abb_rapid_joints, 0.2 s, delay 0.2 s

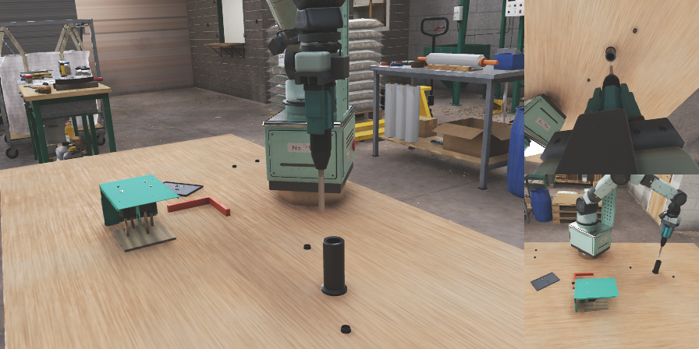R joints -78 44 43 80 -31 68 -44, -130 509 311, 1 0 -100, 19 98 0, 34. Camera -294 1335 479, 30 -91 -29, -95 -30 -5
MoveAbsJ [-78.1,43.7,43.3,80.2,-31.2,68.3,-43.7], vmax, fine, tool0;
g_MoveTo 33.6;

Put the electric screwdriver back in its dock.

MoveAbsJ [-80.8,48.0,42.8,79.0,-33.7,66.0,-46.1], vmax, fine, tool0;
g_MoveTo 0.1;
